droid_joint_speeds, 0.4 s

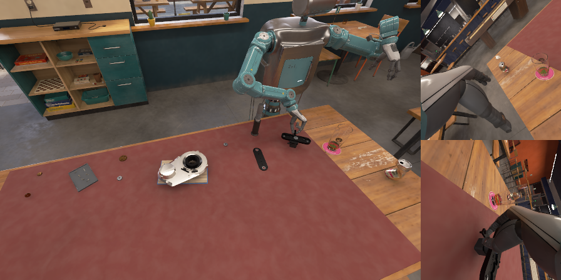R joints 73 42 -107 121 10 -59 44, 436 -120 62, 35 -26 -90, 58 81 -1, 0, tips 16 36 123, 17 58 124, 7 45 63. L joints 64 60 -21 133 69 -110 50, 421 295 371, 0 0 -100, -100 0 0, 96, tips 15 12 123, 21 -106 124, 4 -106 125. Torso joints 310. Base. Camera 1108 -850 850, -67 20 -71, 28 96 1

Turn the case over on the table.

[-0.01, 0.00, 0.00, -0.01, -0.01, 0.01, 0.00, 0.98, -0.002, -0.045, 0.016, -0.004, 0.042, 0.015, 0.000, 0.000, 0.000, 0.00, 0.00, 0.00, 0.00, 0.00, 0.00, 0.00, 0.00, 0.000, 0.000, 0.000, 0.000, 0.000, 0.000, 0.000, 0.000, 0.000, 0.000, 0.000, 0.000, 0.000]
